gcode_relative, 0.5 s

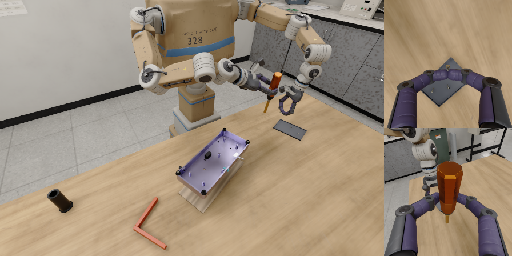R 492 60 330, 24 89 -39, 93 -33 -18, 22, tips 0 -19 145, 0 20 146. L 462 239 110, -9 -24 -97, -92 39 -1, 0, tips 0 6 129, 0 -6 130. Base. Camera 911 -528 717, -65 35 -68, 49 87 -2

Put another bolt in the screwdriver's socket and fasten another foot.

T1 G91 G1 X0.0 Y0.0 Z0.0 A0.0 B0.0 C0.0 S7.1
T2 G91 G1 X1.0 Y-14.3 Z7.4 A-5.2 B1.3 C12.9 S0.0
T2 M100 (thumb) 0.0 1.5 1.5
T2 M100 (index) 0.0 -2.5 1.0
